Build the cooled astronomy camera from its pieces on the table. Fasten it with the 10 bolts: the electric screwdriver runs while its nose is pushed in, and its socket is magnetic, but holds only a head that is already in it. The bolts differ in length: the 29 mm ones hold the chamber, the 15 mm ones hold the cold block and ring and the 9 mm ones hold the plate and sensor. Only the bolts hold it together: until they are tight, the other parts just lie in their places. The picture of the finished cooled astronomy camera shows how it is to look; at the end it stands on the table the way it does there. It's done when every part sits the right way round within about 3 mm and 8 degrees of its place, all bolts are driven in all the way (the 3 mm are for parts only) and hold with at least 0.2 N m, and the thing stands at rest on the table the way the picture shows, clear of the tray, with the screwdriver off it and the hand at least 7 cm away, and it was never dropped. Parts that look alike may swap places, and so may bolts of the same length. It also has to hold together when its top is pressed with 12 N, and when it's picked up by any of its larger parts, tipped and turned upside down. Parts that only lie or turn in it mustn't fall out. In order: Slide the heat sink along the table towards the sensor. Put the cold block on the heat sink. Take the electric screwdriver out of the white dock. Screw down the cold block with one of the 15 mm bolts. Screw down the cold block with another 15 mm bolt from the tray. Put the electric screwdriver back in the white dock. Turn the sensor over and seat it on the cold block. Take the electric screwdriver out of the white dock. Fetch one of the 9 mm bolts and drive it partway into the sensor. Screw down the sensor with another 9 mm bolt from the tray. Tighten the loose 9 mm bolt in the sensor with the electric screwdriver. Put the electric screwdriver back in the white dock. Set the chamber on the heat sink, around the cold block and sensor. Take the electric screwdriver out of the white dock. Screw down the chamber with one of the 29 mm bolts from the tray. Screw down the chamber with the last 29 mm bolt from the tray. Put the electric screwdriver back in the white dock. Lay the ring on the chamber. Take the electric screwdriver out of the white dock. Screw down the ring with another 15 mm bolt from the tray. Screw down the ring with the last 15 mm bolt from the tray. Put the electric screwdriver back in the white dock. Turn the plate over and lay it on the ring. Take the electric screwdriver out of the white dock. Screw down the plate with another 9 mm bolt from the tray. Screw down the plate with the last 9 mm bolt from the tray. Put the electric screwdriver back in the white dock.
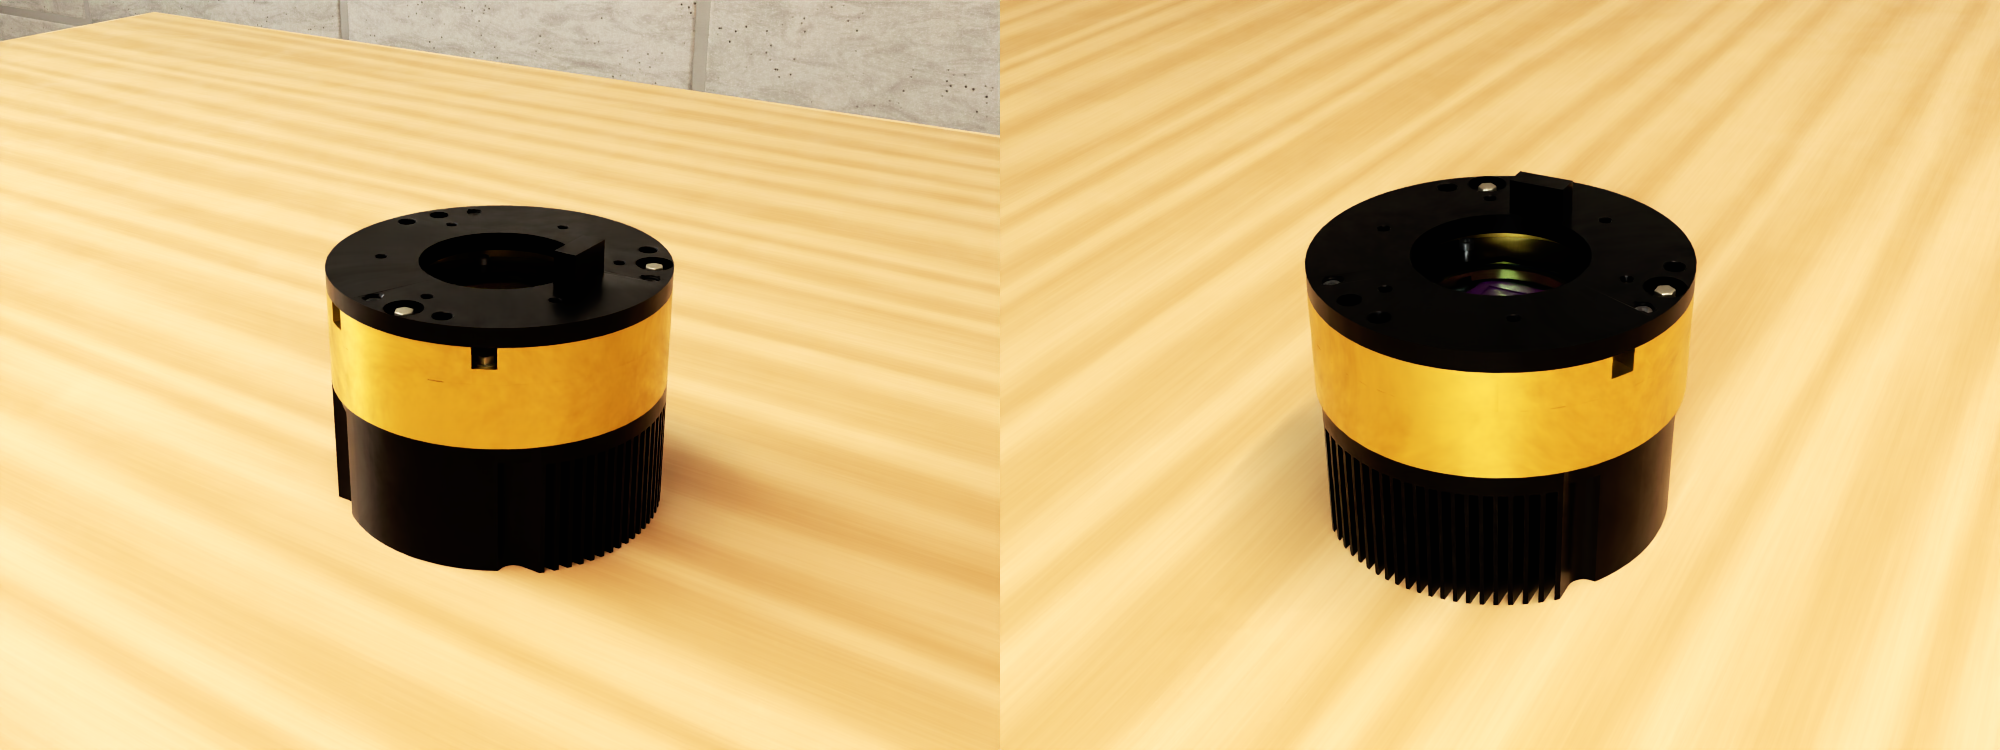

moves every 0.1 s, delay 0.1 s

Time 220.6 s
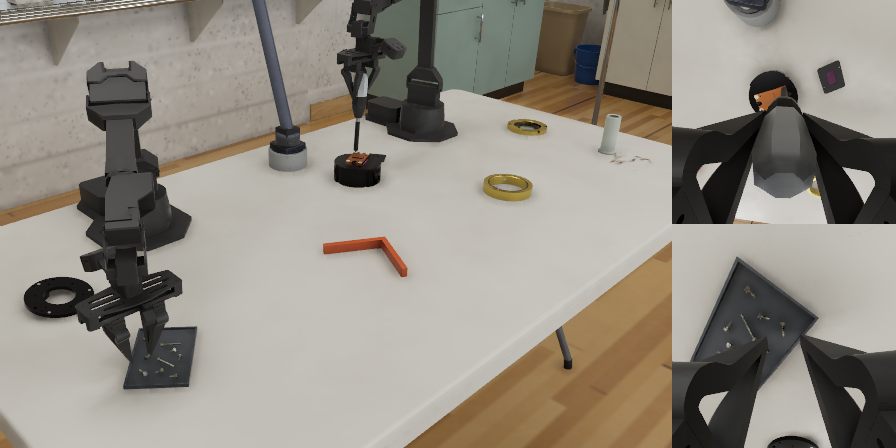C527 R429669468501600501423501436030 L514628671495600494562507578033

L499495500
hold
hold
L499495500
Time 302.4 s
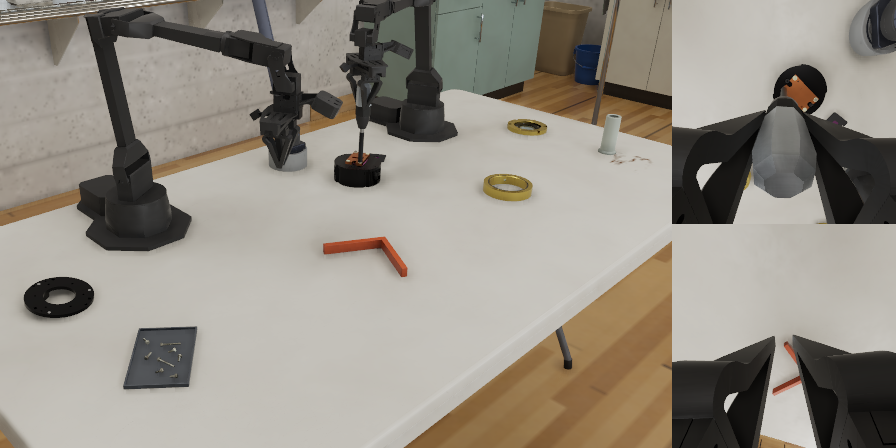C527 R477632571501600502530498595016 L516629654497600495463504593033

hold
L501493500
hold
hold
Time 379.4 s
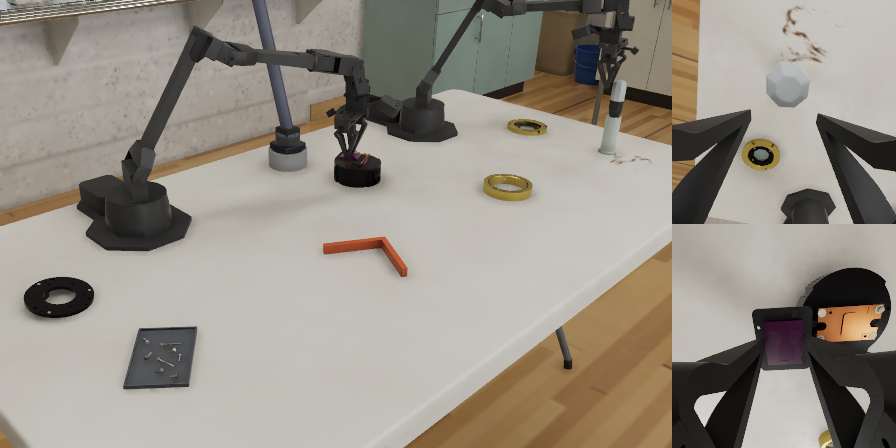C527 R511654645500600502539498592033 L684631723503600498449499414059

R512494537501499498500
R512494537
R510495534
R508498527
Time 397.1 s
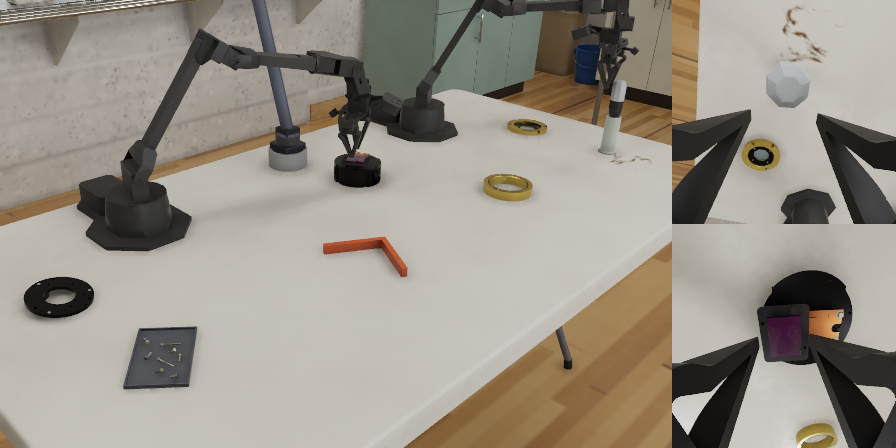C527 R514657654506599509535489593046 L684631723503600498449499414059

hold
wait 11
R502496502
R503495503
R503494503
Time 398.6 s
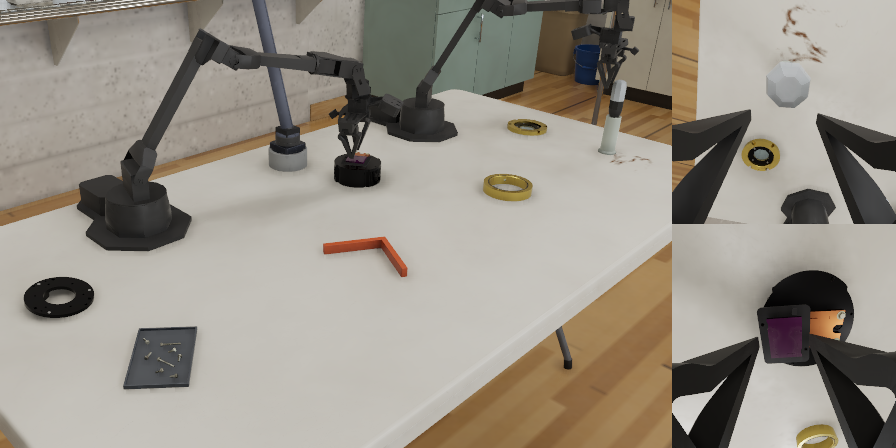C527 R514657654506599509535489593046 L684631723503600498449499414059

hold
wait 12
R502494502
R501498502
R500502501
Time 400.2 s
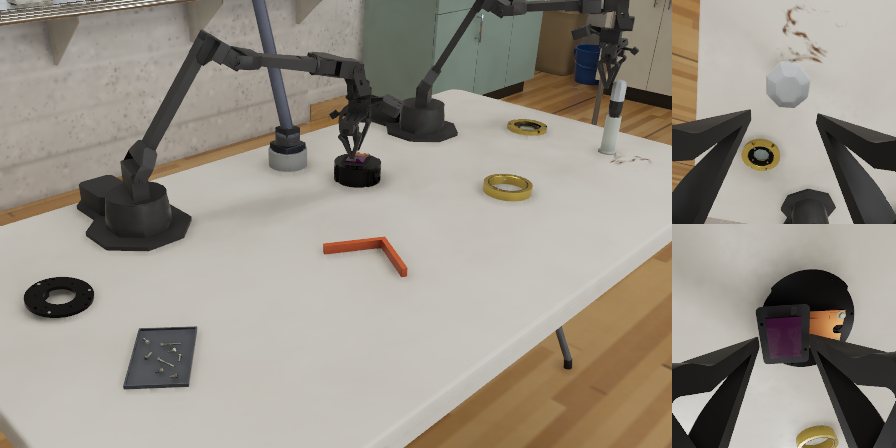C527 R515658654506599509535490593046 L684631723503600498449499414059

R500506501
R500507501
hold
R501501502
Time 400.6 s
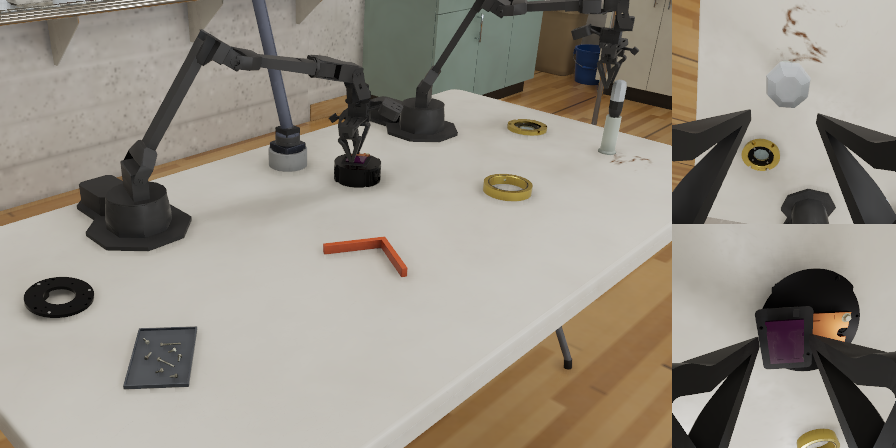C527 R514660654506599509535489593046 L684631723503600498449499414059

hold
hold
hold
hold
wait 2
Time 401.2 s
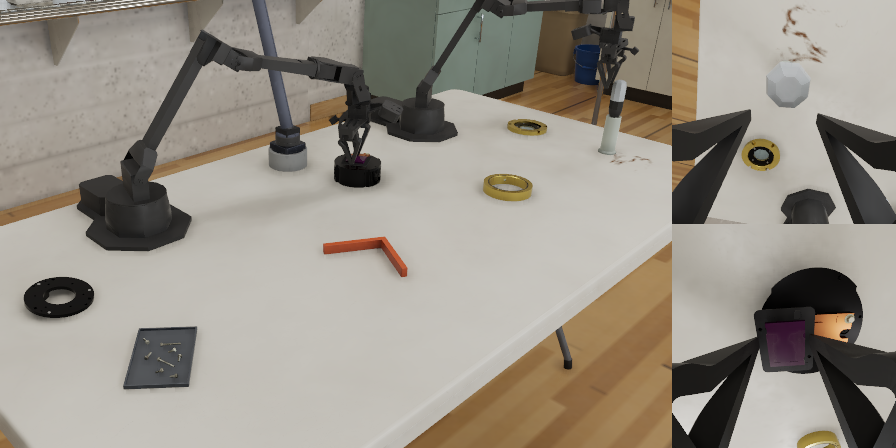C527 R514661654506599509535490593046 L684631723503600498449499414059

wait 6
R501496502500500499460
R501496502500500499460
R501496502500500499460
hold
hold
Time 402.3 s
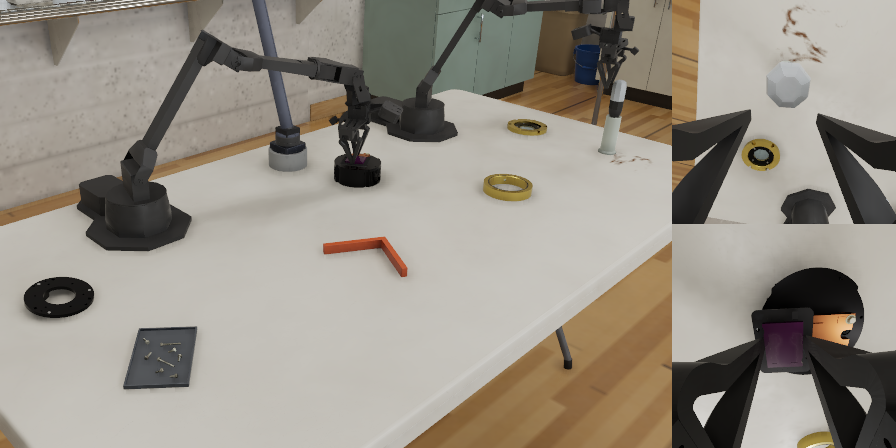C527 R514661654506599509535490593033 L684631723503600498449499414059

hold
hold
hold
hold
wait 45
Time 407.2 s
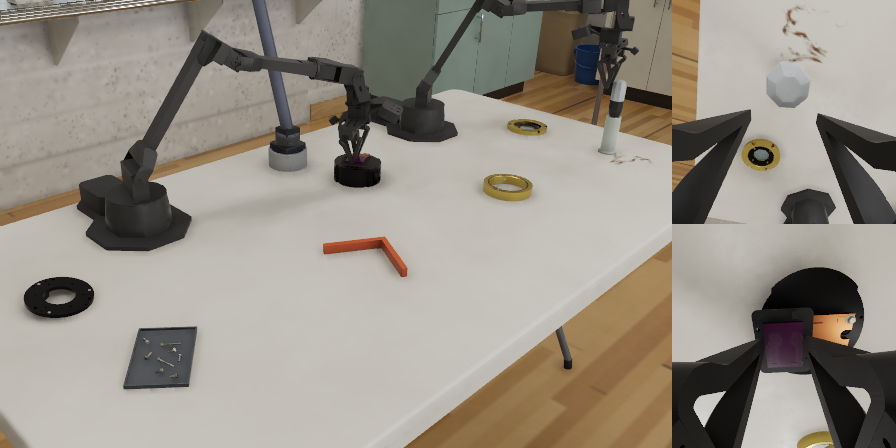C527 R514661654506599508535490593033 L684631723503600498449499414059

hold
hold
hold
R501495502501500499500
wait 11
R501493502
R503489502
R504485505500500499500
R505482508499500500500
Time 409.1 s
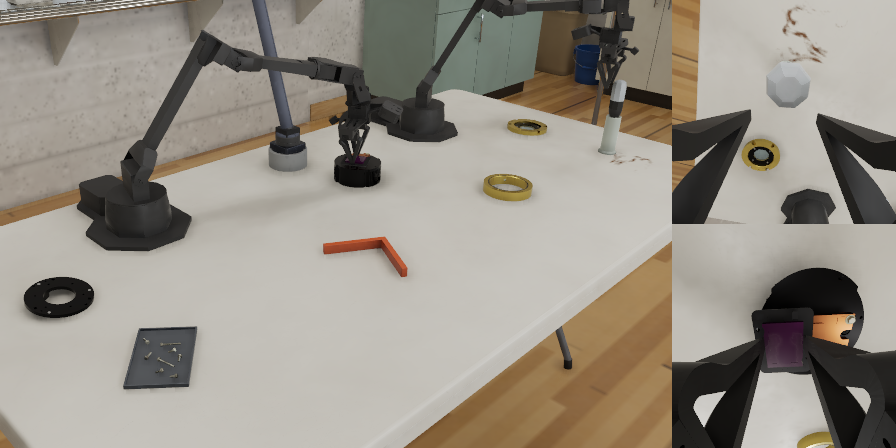C527 R514661655506599508535490593033 L684631723503600498449499414059

R505483513497501501500
R505485519496501503500
R505489521495502503500
R503493519496501502500
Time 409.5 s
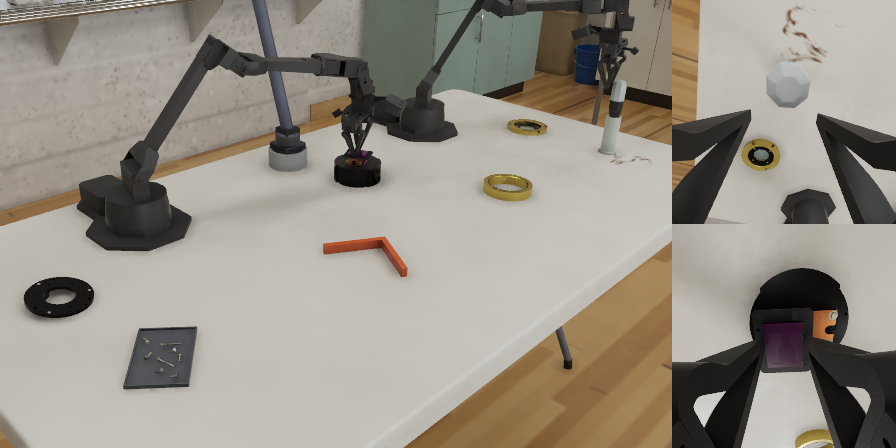C527 R516658658503600505536495593033 L684631723503600498449499414059

R502496514497501501500
R502496509
R503495506500500498500
hold
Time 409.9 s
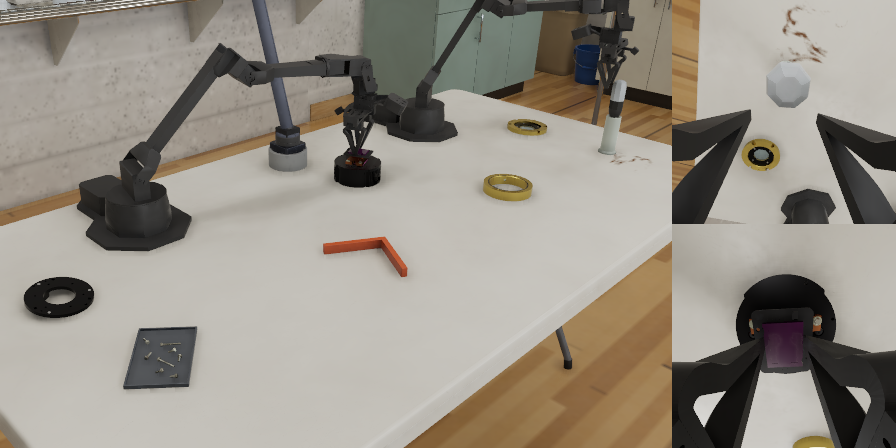C527 R516659662500600501538500593033 L684631723503600498449499414059

hold
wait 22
R501492503
R500492502
R499493503
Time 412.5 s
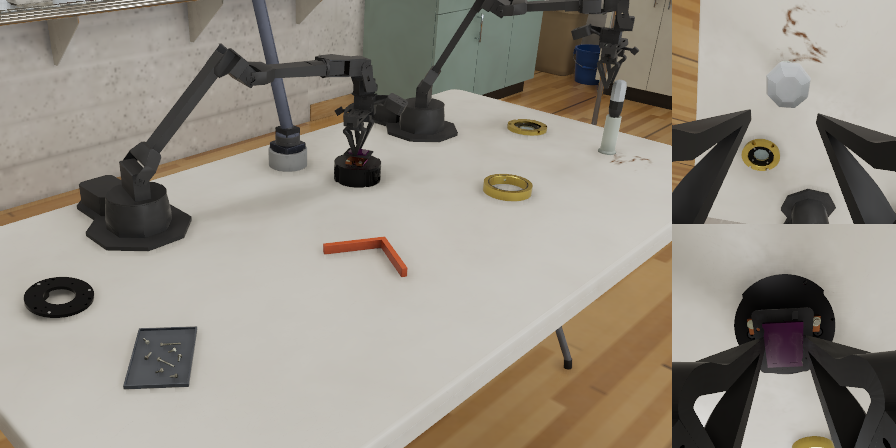C527 R516659662500600500537500593033 L684631723503600498449499414059

R499493502
hold
hold
hold
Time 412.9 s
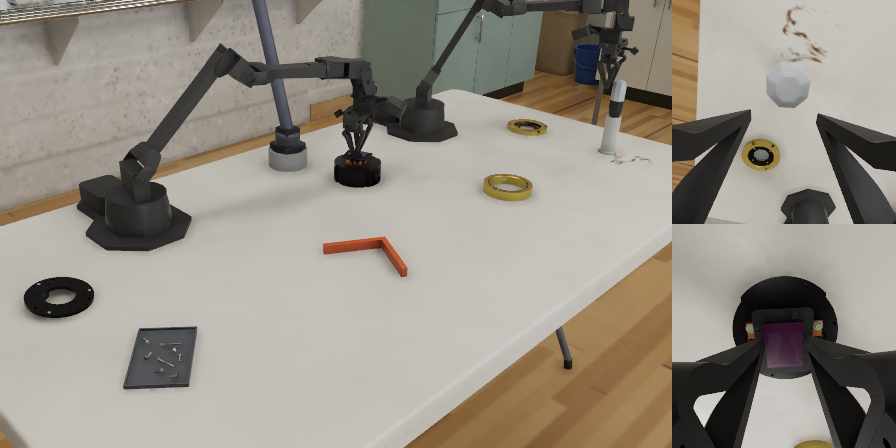C527 R516661662500600500537500593033 L684631723503600498449499414059

hold
hold
hold
hold
hold
hold
hold
hold
hold
hold
hold
hold
R503488502
R504489502
R505490501
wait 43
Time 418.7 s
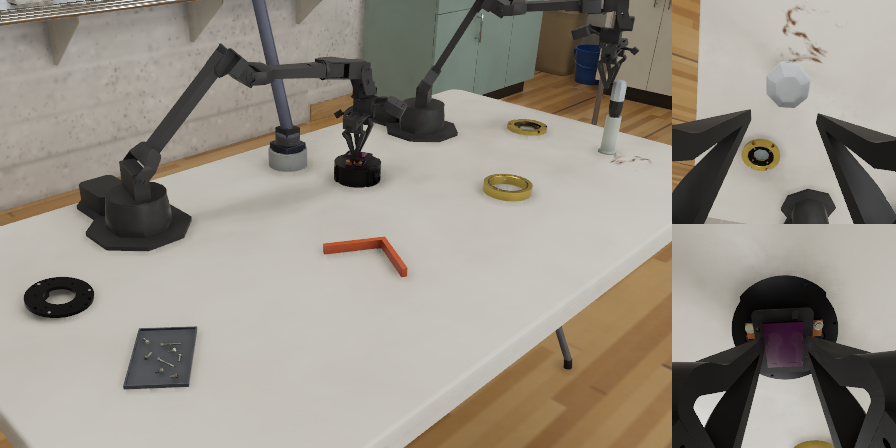C527 R516661662500600500537500593033 L684631723503600498449499414059

hold
hold
hold
hold
hold
R503490502
R502490502
hold
R501490502
R501490502
hold
hold
hold
hold
hold
hold
hold
hold
hold
hold
hold
hold
hold
hold
R502490502
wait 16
R503490501
hold
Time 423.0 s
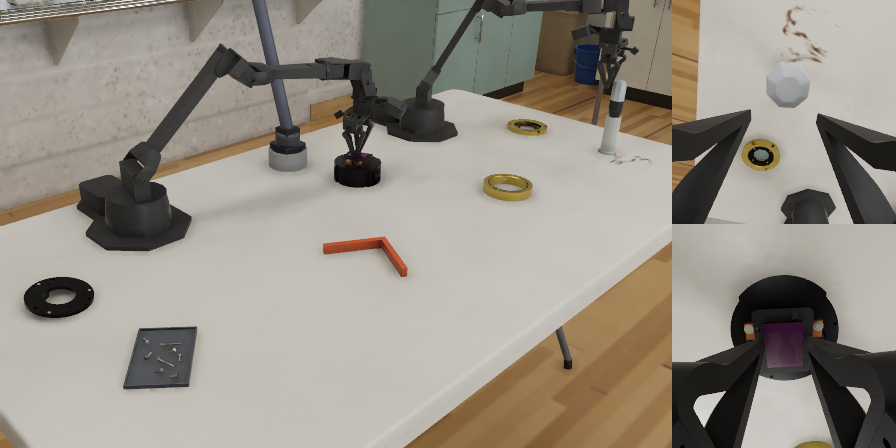C527 R516661662500600500537500593033 L684631723503600498449499414059

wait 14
R503490501501500498514
R503490501501500498509
hold
hold
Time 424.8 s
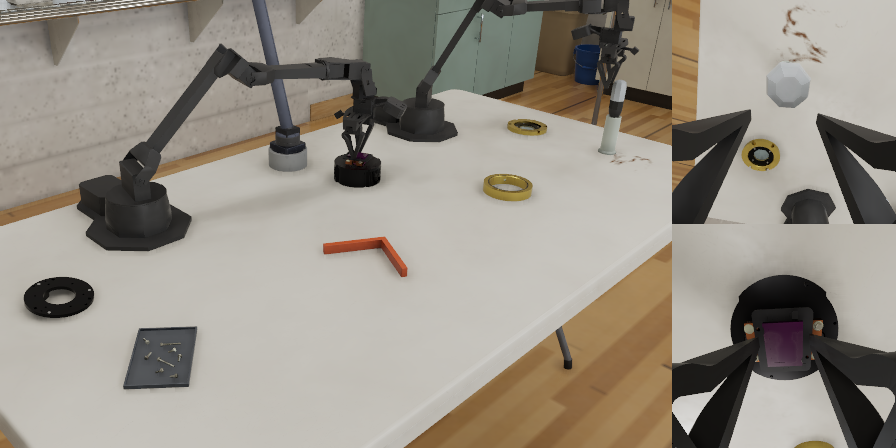C527 R516661662500600500537500593042 L684631723503600498449499414059

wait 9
R502485501
R503469503503500496500
R504454504503500494518
R503445503
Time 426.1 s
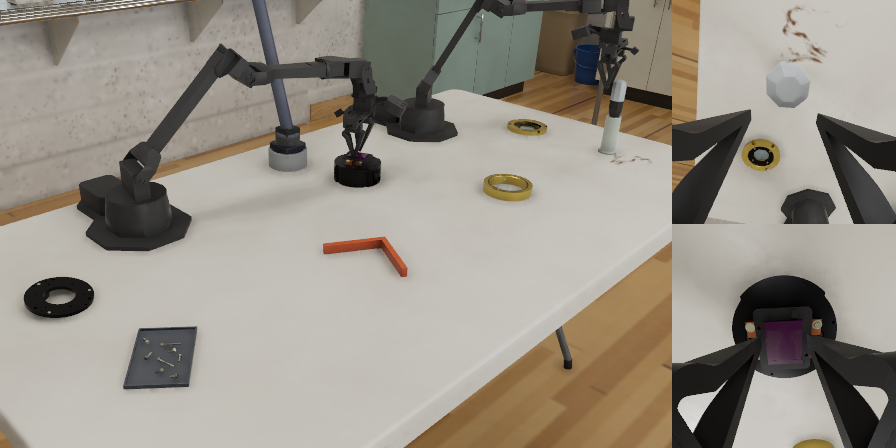C527 R516660662500600500537500593042 L684631723503600498449499414059

R502443502503499495500
R500453501502499497500
R500464501501499499500
R500471501
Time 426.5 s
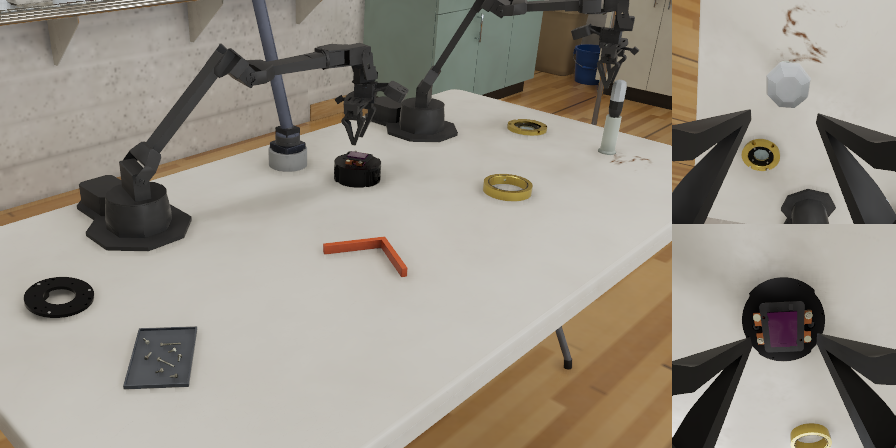C527 R516651662500600500537500593060 L684631723503600498449499414059

R500478501
R500485501
hold
hold
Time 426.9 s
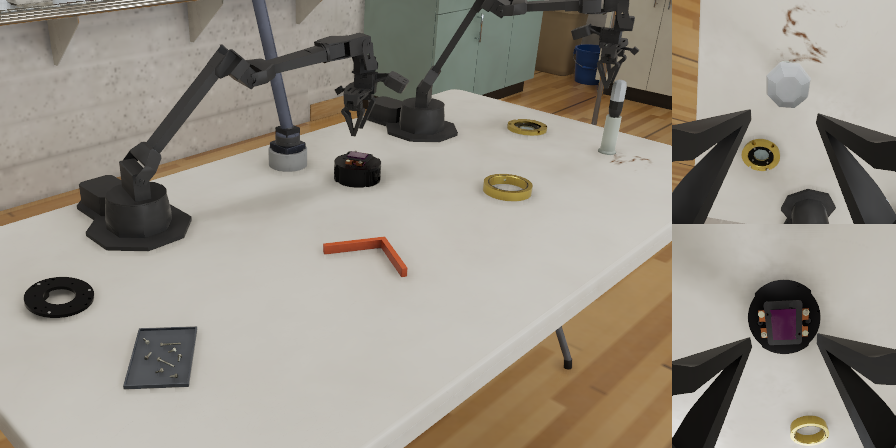C527 R516646662500600500537500593060 L684631723503600498449499414059

hold
R501492501
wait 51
R501492501501500499470
R505486493502502497500
R511478481503506495500
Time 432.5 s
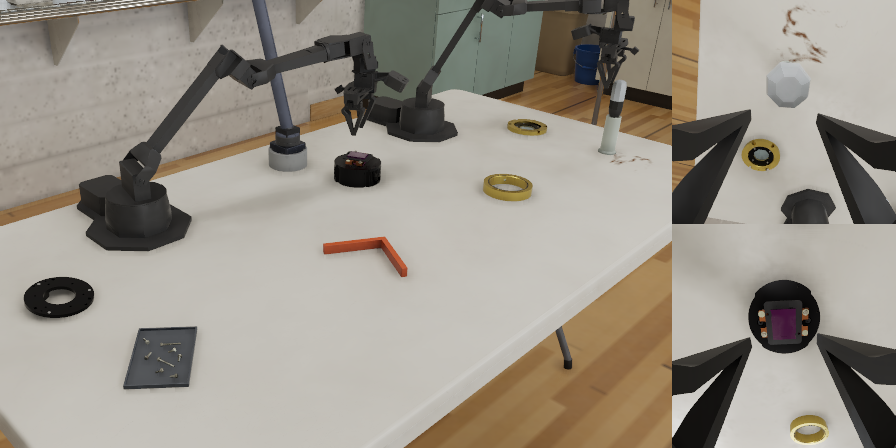C527 R516646662500600500537500593059 L684631723503600498449499414059

R518474466503511495500
R523472452504516494500
R525470441504518494500
R526474433503519494500
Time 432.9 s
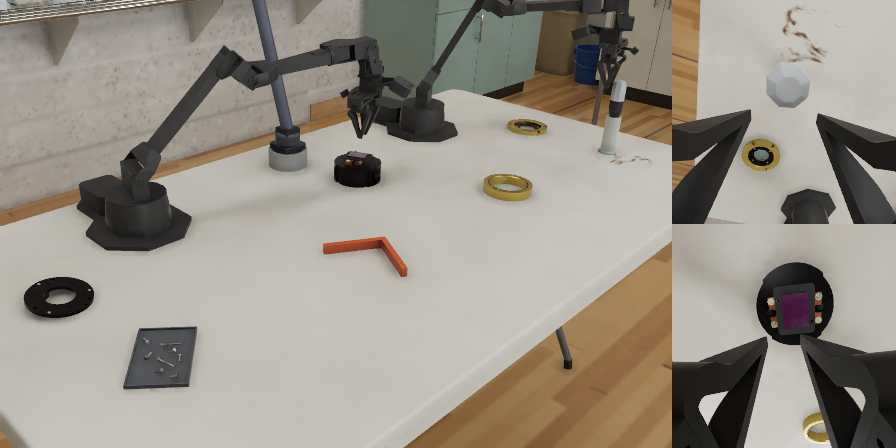C527 R520647655499600500544500590030 L684631723503600498449499414059

R524476429503520495500
R521477428502520495500
R517476427502521494500
R515477427502521494500
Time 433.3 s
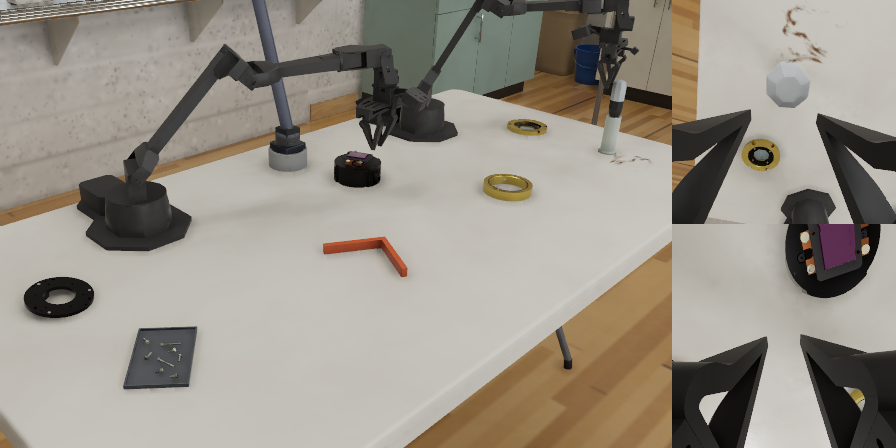C527 R527647634500600501562500579030 L684631723503600498449499414059

R513477427502521494500
R510479427501520494500
R506480427501520494500
R503480427501521494500
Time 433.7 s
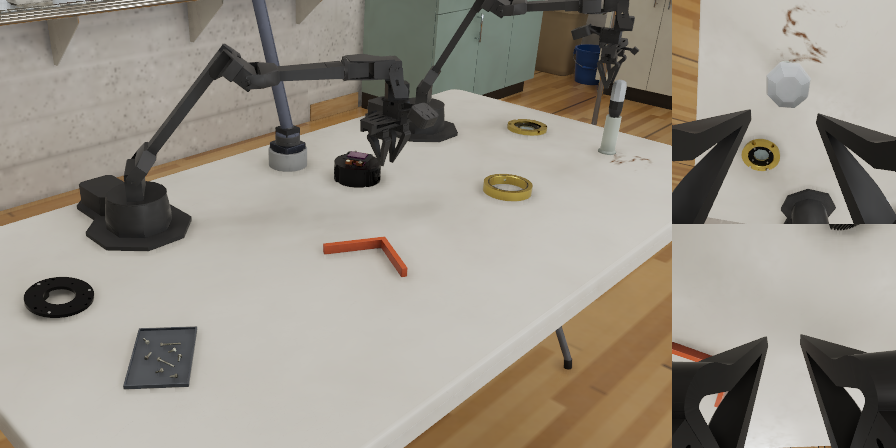C527 R531648612500600501578499563030 L684631723503600498449499414059

R499480425501521494500
R496480425500521495500
R492479425500521495500
R489479425500521494500
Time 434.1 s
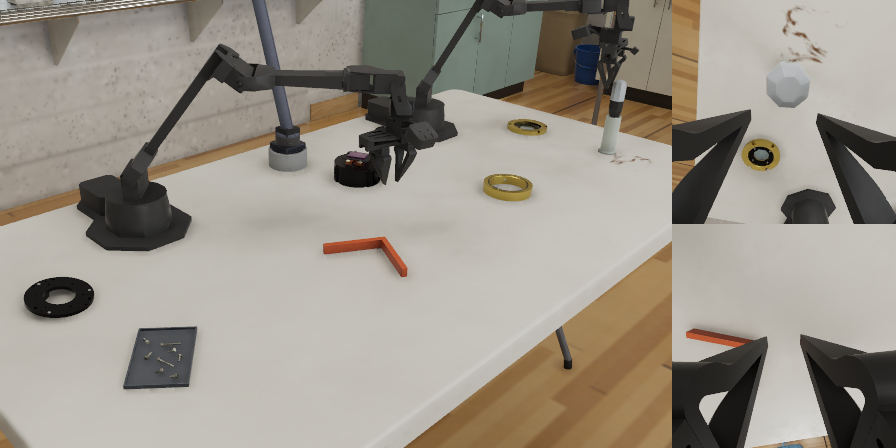C527 R531649590500600501589499545030 L684631723503600498449499414059

R485479425500521494500
R483480426499521494500
R479481428499521494500
R476481429499521495500
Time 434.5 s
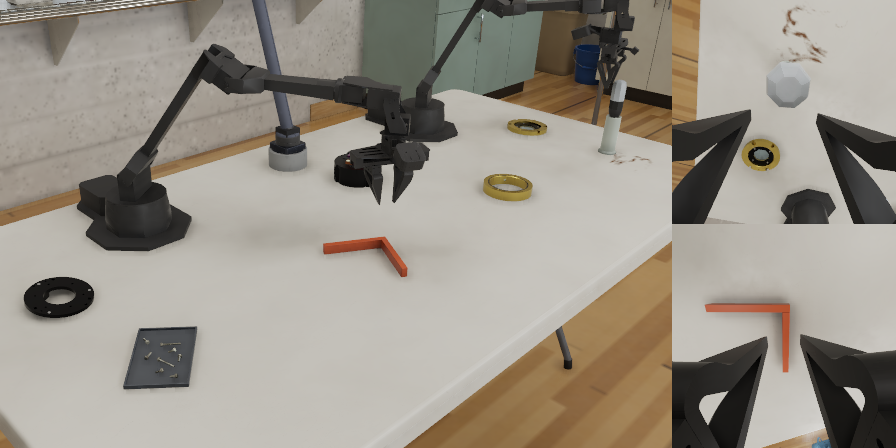C527 R527650567501600501597499524030 L684631723503600498449499414059

R474481430499521495500
R474480433498521495500
R471480436498521495500
R468481437498521495500
